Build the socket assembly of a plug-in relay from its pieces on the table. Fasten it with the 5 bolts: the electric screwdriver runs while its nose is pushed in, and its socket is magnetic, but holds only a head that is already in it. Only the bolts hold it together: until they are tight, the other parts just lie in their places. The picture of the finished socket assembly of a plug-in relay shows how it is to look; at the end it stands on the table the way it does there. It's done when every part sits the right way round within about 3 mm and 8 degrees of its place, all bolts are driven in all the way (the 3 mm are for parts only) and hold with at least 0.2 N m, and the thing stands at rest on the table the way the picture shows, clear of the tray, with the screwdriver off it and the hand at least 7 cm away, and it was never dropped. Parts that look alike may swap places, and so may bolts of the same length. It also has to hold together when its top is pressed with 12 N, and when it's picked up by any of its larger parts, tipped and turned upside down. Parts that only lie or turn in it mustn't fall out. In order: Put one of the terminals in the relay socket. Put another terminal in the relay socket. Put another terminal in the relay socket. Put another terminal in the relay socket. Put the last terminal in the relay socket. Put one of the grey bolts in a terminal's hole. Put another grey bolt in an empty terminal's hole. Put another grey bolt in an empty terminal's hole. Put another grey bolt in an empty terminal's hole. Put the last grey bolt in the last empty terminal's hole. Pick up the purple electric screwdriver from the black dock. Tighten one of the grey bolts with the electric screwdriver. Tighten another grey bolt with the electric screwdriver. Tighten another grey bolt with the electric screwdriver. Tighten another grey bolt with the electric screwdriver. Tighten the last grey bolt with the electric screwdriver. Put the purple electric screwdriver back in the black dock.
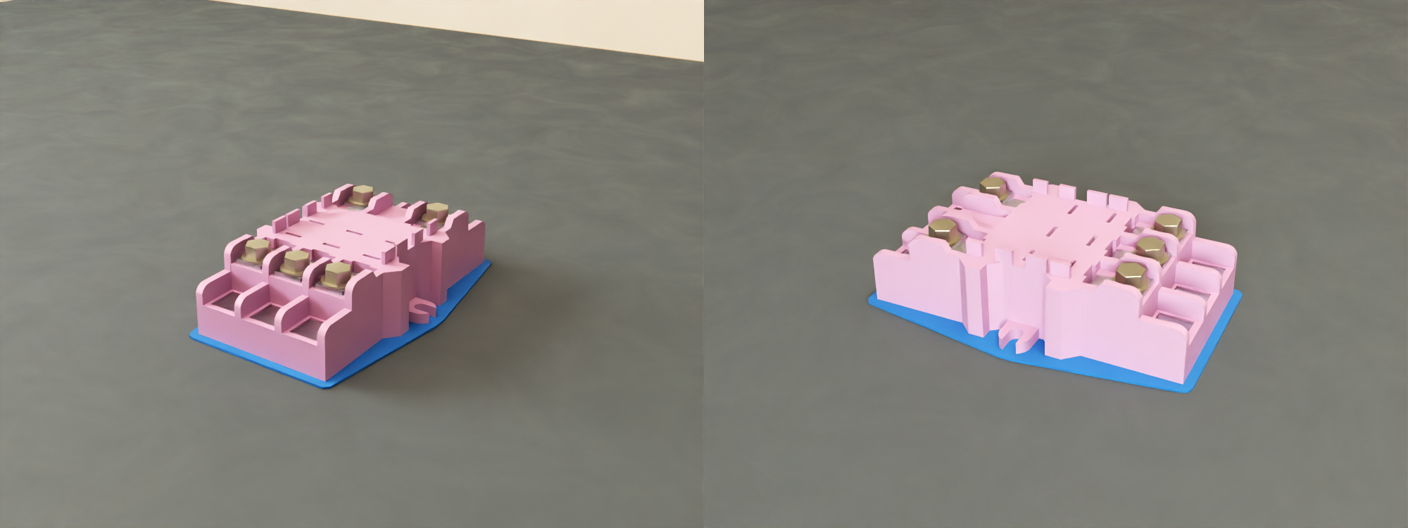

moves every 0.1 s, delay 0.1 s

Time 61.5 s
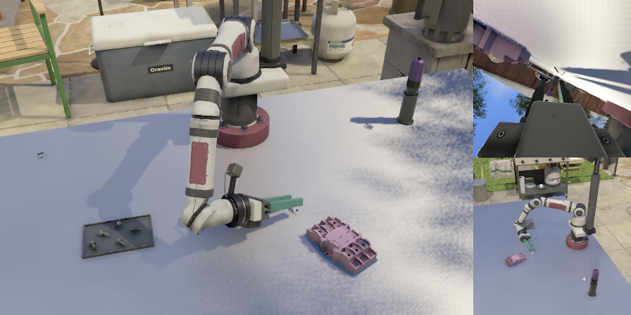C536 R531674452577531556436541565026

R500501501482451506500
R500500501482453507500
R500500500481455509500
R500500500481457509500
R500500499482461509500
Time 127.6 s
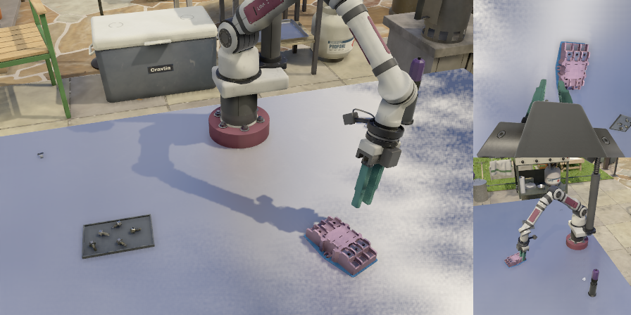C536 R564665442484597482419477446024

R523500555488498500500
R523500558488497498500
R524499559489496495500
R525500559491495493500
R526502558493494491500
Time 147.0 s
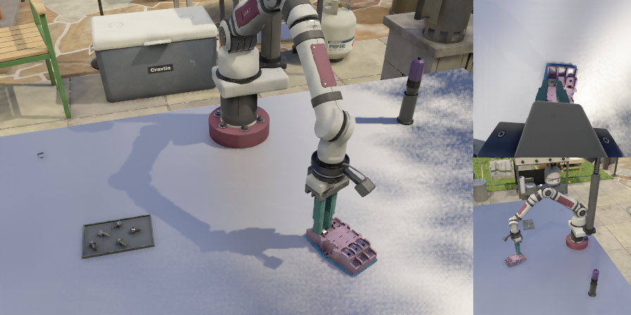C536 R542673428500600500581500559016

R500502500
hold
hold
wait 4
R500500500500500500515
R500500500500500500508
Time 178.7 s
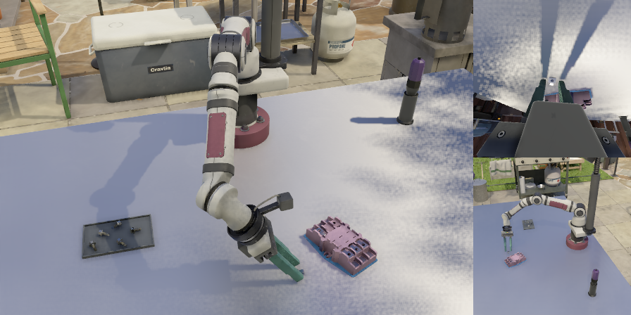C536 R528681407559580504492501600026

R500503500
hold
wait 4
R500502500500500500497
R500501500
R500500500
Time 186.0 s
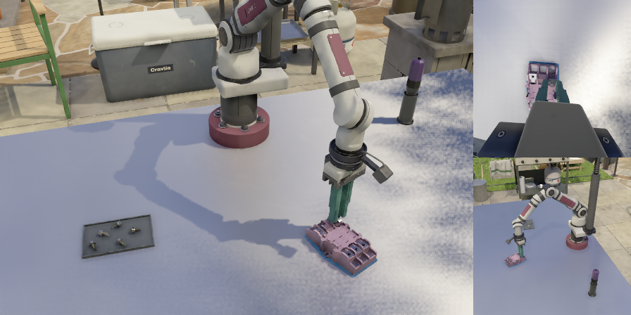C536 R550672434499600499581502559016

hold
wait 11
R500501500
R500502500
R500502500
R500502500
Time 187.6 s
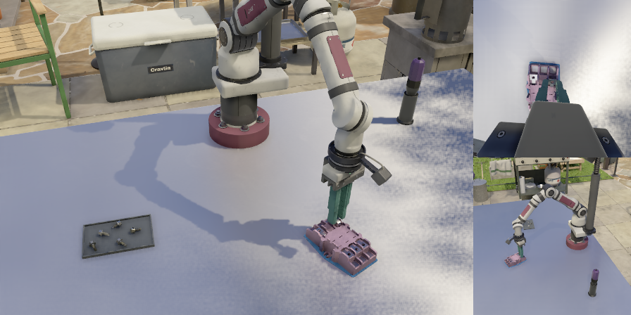C536 R550672434499600499581502559016

R500503500
R500503500
R500502500
R500501500
hold
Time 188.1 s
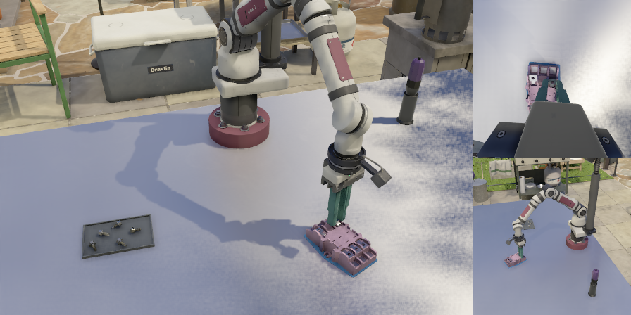C536 R550674434499600499581502559016

hold
hold
hold
hold
R500500500500500500508
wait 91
R500499500
R499496500
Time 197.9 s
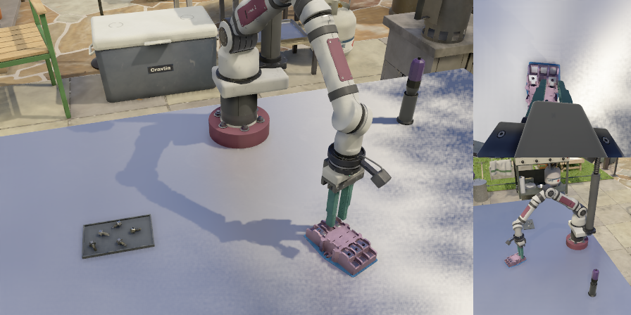C536 R550674434499600499581502559024

R498491500
R494487500500498501500
R489486499500496501500
R482489498501493501500
R475493498501490502493
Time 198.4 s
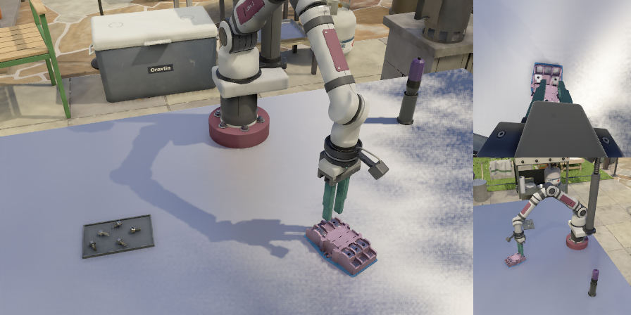C536 R547668434498600498578502562024

R470495497500488503500
R466496497500486503500
R460496498500483503500
R455496498501482504500
R449495497501480504500
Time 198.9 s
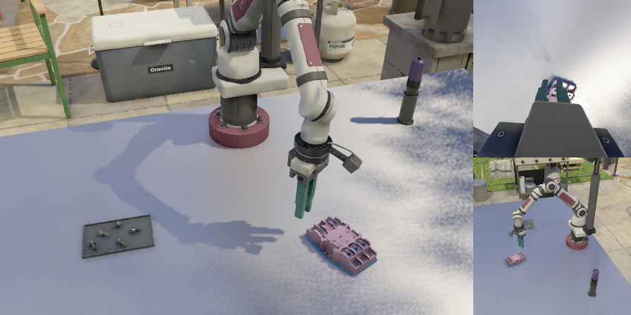C536 R527666432494600498558505581017

R444495497501478505500
R440495497500476505500
R437496496500475505500
R435497495500475506500
R434499494500474506500
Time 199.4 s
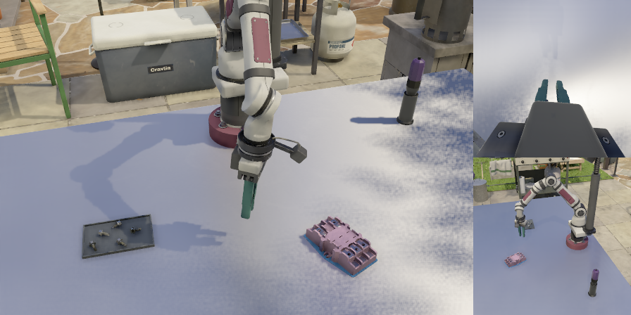C536 R500664430490599495524507597017

R433502495500474506500
R433505496501474506500
R435506497500475506500
R438506497500475506500
R443506496500476506500
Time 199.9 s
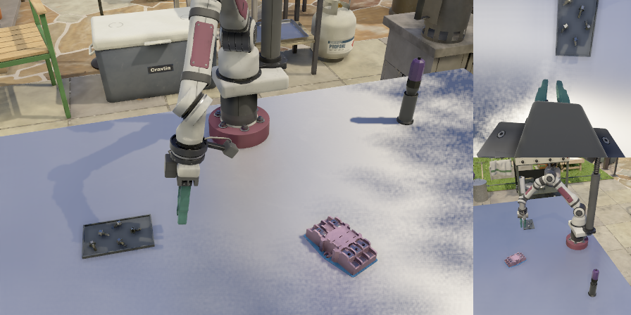C536 R467665428485598489478507597017

R446507495500478506500
R449507495500480505500
R451506496500481505500
R457506498500484504500
R463506499500486504500
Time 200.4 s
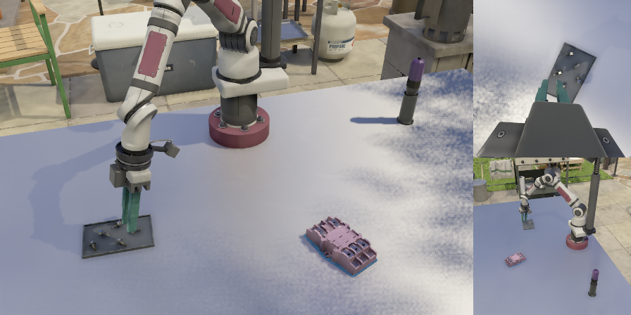C536 R441669426483597484444504583017

R469506498499488503500
R473506498499489503500
R481507498500492502500
R489507498500495502500
R495507499
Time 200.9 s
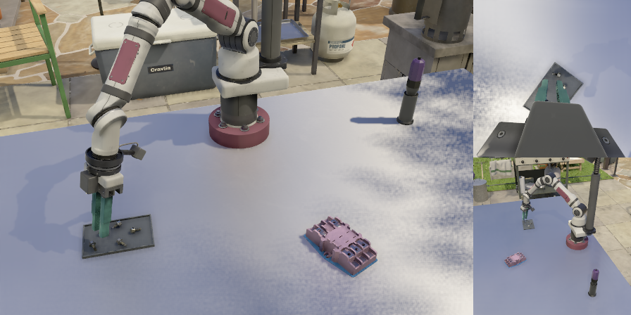C536 R428672425483597481430502571017

R498504500
hold
hold
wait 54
R500500501
R501500502501501499500
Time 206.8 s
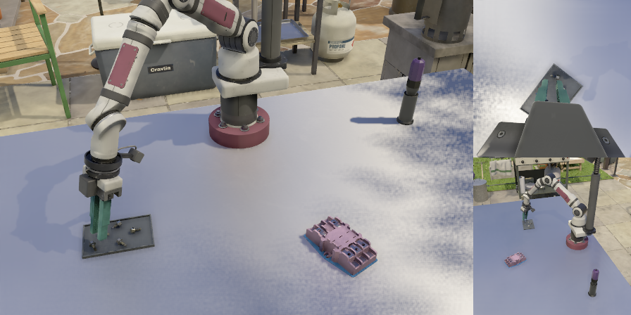C536 R427673425482596480429501570017

R506498511506504497500
R512496523511508494500
R517497533516511491500
R519501537518513490500
R516505530515510492500
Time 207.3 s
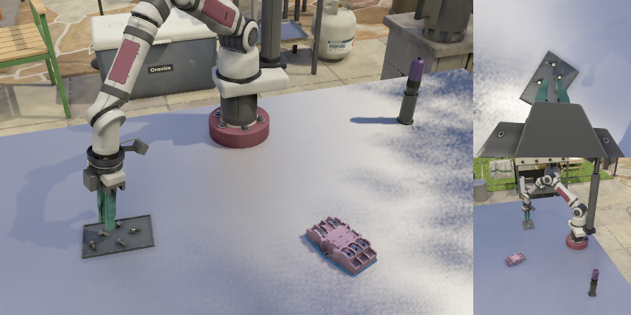C536 R431672433488599494436497577017

R510508518509506495500
R505508508
R501506503502501499500
hold
R500501500
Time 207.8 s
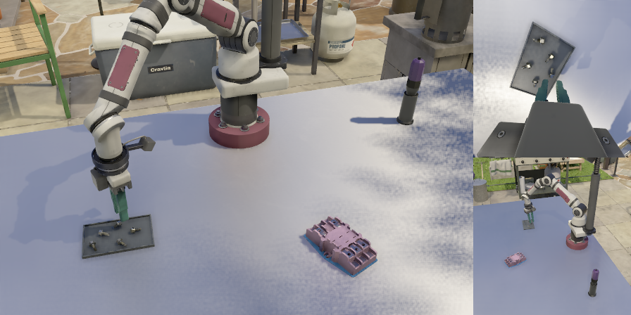C536 R436675442496599510444490582017

hold
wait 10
R500501500
R500504500
R500507499
R500508499500501500500
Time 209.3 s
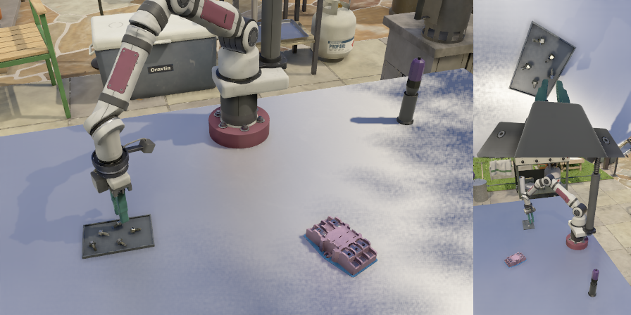C536 R436677442496599510444490582017

R500507500
R500506500
R500505500
R500504500
R500503500500500500493
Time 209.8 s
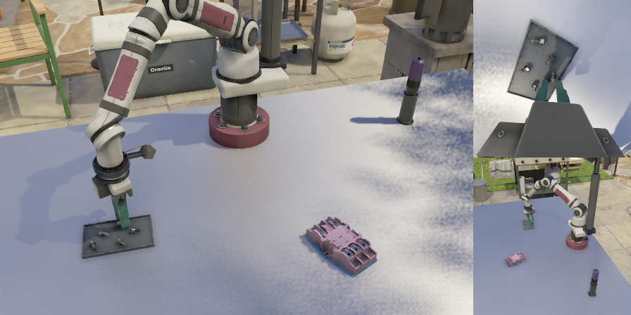C536 R436680442496599510444490582017

hold
hold
R500500500500500500496
hold
R500500500500500500496
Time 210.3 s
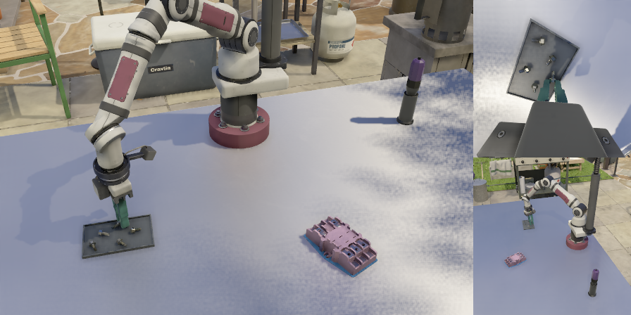C536 R436681442496599510444490582010

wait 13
R500499500
R500496500
R500491500
R503486500500501499500
R507483499500501497500
R515485498501503494500
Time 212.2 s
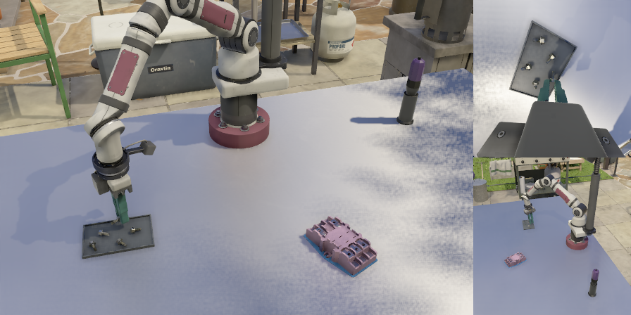C536 R437675441498599510445491583010

R523488496501504492500
R530490495502505490500
R534490495502507487500
R540489495502508485500
R546488495502509483500
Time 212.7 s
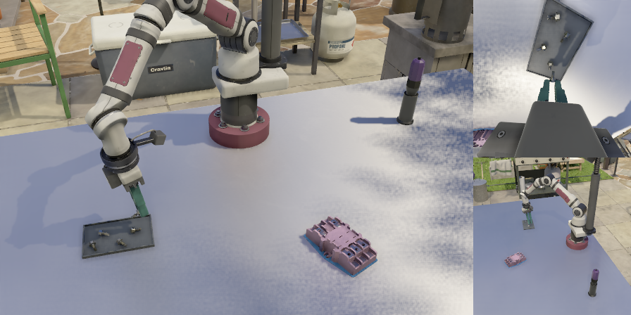C536 R450670440514598512451496587010

R552487494502510481500
R556486493502511479500
R560486493503511477500
R562487492503512476500
R563490492503512476500
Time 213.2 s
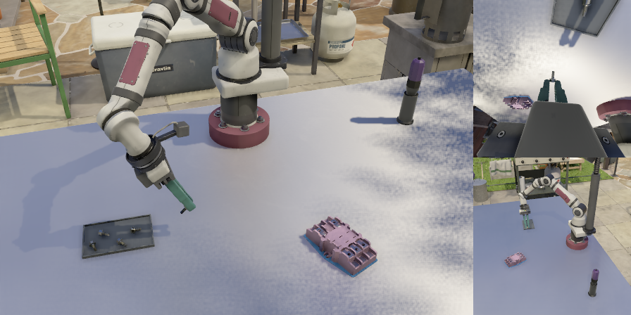C536 R477663437547587511468505595010

R564492493503513476500
R565495493503513476500
R565497491503512476500
R560499491502512477500
R555501493502512479500
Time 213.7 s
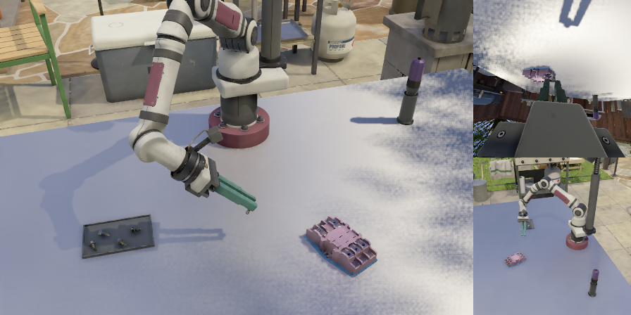C536 R513661432581558501493507599010

R550502495502511481500
R546502496502510482500
R540502496502509484500
R536503495502508486500
R530505495501506489500
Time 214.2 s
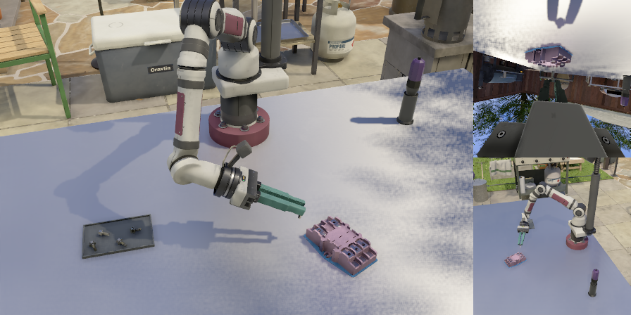C536 R535661430594533489511503599010

R523508496501505491500
R514511498501504494500
R508512500
R502511500
R500508499500500500497
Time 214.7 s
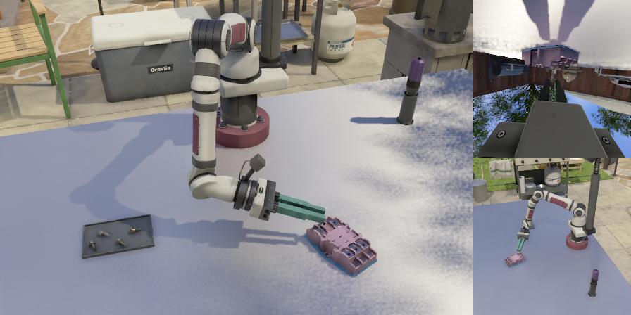C536 R542666429596524484516500599009

R499505499500500500497
R500502500500500500497
R500500500500500501497
R500500500500500500497
R500500500500500500497
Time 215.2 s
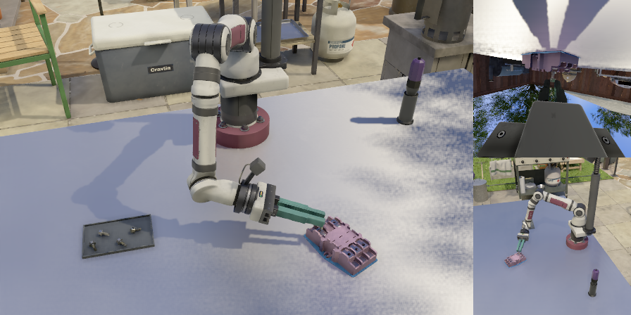C536 R542667429596524484516500599009

R500500500500500500497
R500500500500500500497
R500500500500500500497
R500500500500500500497
R500500500500500500497
R500500500500500500497
R500500500500500500497
R500500500500500500497
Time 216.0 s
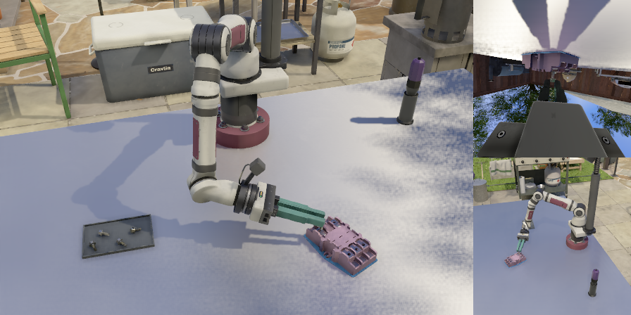C536 R542668429596524484516500599009

R500500500500500500497
R500500500500500500497
R500500500500500500497
R500500500500500500497
R500500500500500500497
R500500500500500500497
R500500500500500500497
R500500500500500500497
R500500500500500500497
R500500500500500500497
R500500500500500500497
R500500500500500500497
R499500500500500500497
R499500499500500500497
R499500499500500500497
R499500499500500500497
R499500499500500500497
R500500500500500500497
R500500500500500500497
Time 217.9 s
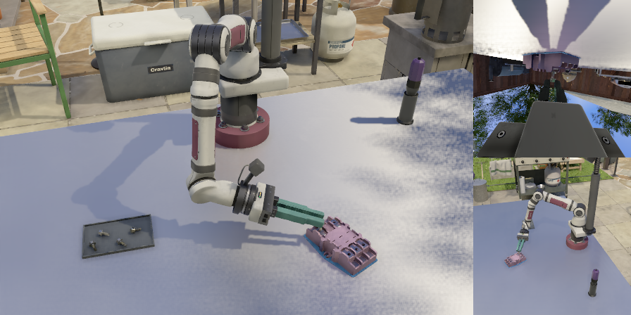C536 R542668429596524484516500599009

R500499500500500500497
R500500500500500500497
R500500500500500500497
R500500500500500500497
R500500500500500500497
R500500500500500500497
R500500500500500500497
R500500500500500500497
R500500500500500500497
R500500500500500500497
R499500499500500500497
R499500499500500500497
hold
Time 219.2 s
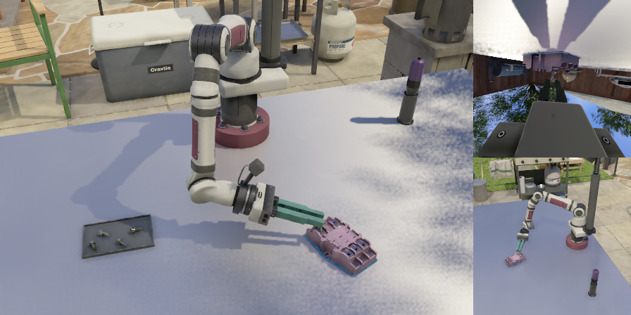C536 R542668429596524485516500599009

R500500500500500500497
R500500500500500500497
R500500500500500500497
R500500500500500500497
R500500500500500500497
R500500500500500500497
R500499500500500500497
R500499500500500500497
R500500500500500500497
R500500500500500500497
R500500500500500500497
R500501500502500501497
R500501500503500502497
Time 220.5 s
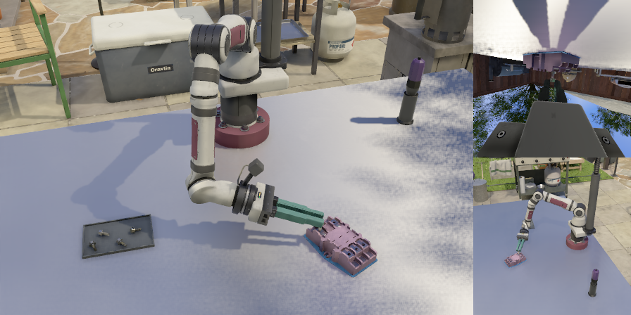C536 R541667428596524485516500599009

R500501499503500502497
R500502500501500501497
R500503500500500501497
R500503500500500500500
R500503500500500499497
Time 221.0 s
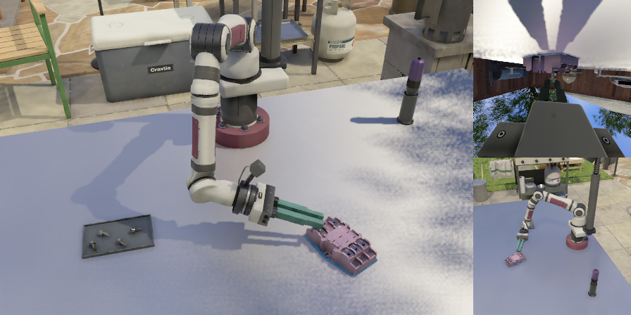C536 R541668428595527485516497599009

R500503500498500498500
R500502500
R500502500498501498500
R500503500499500498497
R500503500499500499497
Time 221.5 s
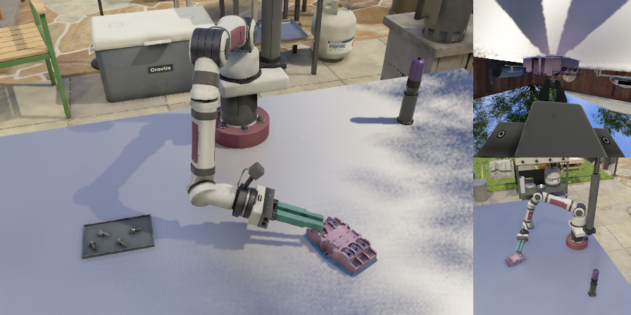C536 R541670428596524485516499599009

R500502500
R500501500500500500497
R500501500500500500497
R500500500500500500514
R500500500500500500508
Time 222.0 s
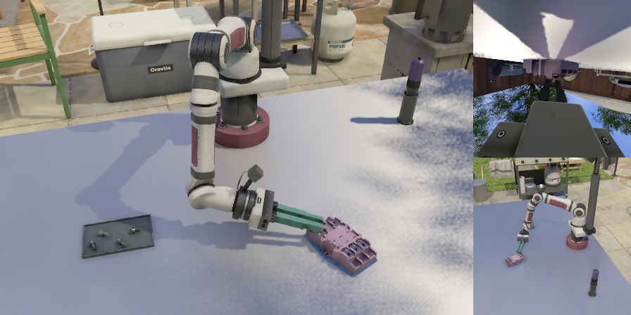C536 R541671428596523485516500599009

hold
hold
hold
hold
hold
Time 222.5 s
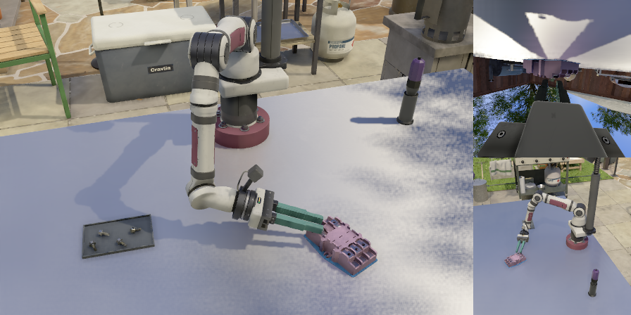C536 R541671428596523485516500599017

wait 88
R500498500
R500495500
R498491500499499501500
R494487499497496501500
R488487499494492502500
R481490500491489503500
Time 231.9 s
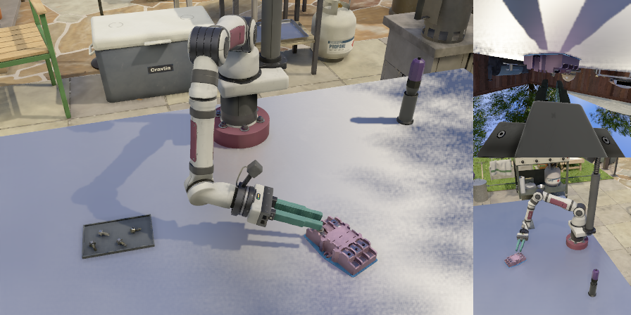C536 R540667428596524487513503599017

R474493500487485505500
R467495500484481506500
R462497501482478507500
R457498502479475508500
R452497502477472509500
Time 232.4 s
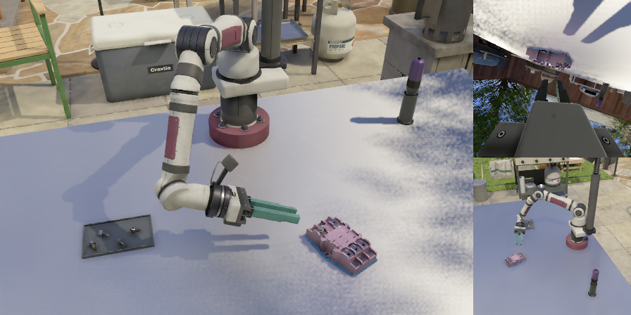C536 R524663428594533509481528594017

R447497502475469509500
R443498503473467510500
R440498504471465511500
R439500503471464511500
R439503500471463512500
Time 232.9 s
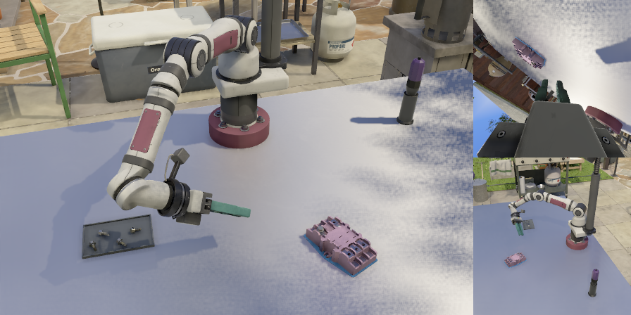C536 R499662429576556534436554555017

R439506499470464512500
R438507499470464512500
R440509501472465511500
R442510501473466511500
R445510501475469511500
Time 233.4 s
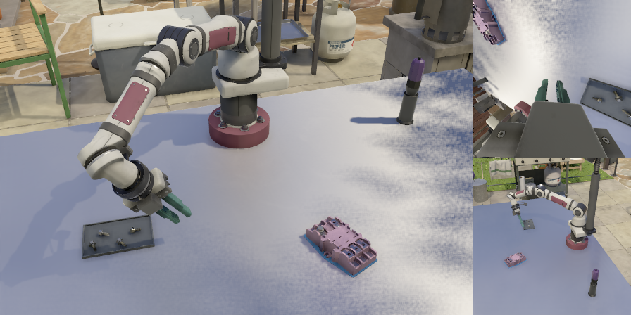C536 R468665429540585534415549478017

R448509500476472510500
R455509499479475509500
R462509498481478508500
R468510498484481507500
R473510499487484506500
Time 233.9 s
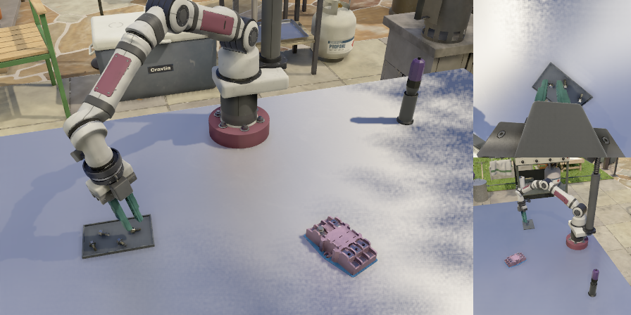C536 R443670429516598510433518428017

R480511500490488505500
R487511500493492503500
R494510500496496502500
R498507500
R499504500
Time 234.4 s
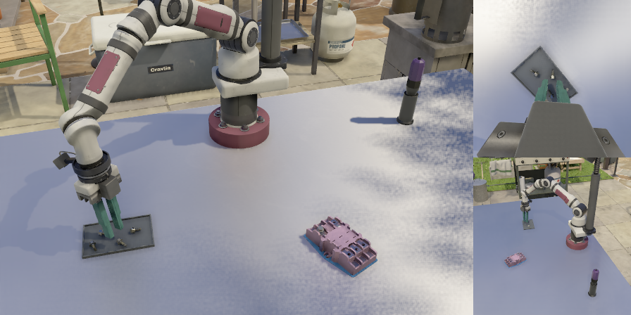C536 R434675429509600497448502415017

hold
hold
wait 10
R500501499500499500500
R500504499500498500500
R500507500500497500500
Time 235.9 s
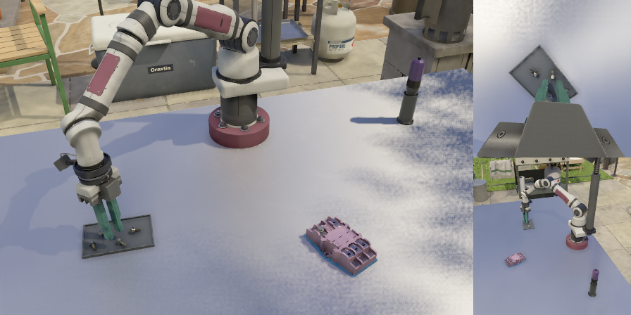C536 R434676429509600497448502415017

R500507500500497500500
R500507500
R501506500
R501505500
R500504500
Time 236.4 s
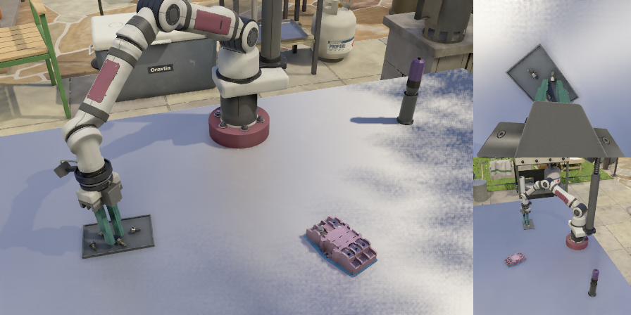C536 R434679429509600497451502413017

R499503500500500500493
hold
R500500500500500500493
R500500500500500500494
R500500500500500500496
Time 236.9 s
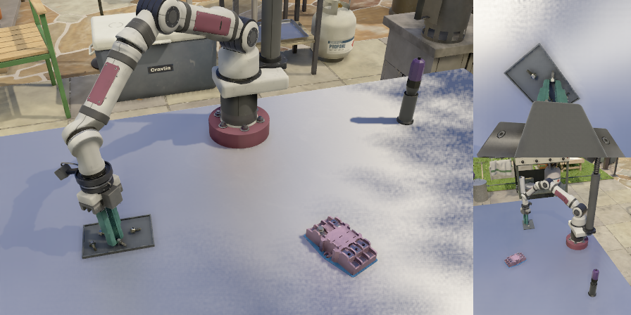C536 R434681429509600497451502413011

hold
R500500500500500500496
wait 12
R500499500
R500495500
R501491499
R505486500502502500500
R510484500504505499500
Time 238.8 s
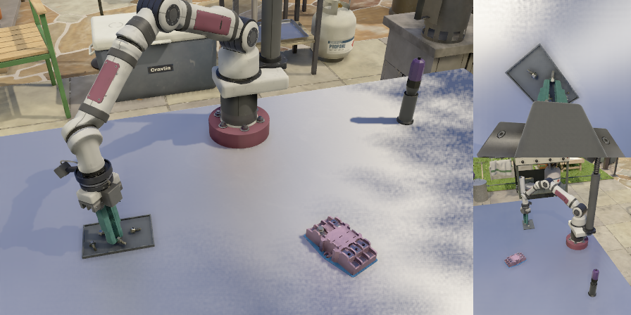C536 R434678429509600497451502413010

R517486501507508499500
R524488501509511498500
R530490503512515497500
R534490503514517496500
R539490502516520496500
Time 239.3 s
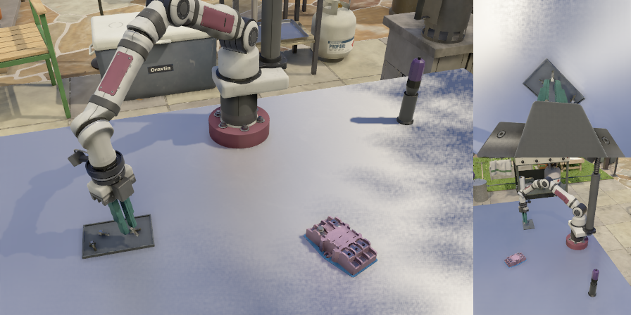C536 R444672429511599508438513423010

R543490502518522496500
R549489502520525495500
R554488502521527494500
R558488503523530494500
R560488504525532493500
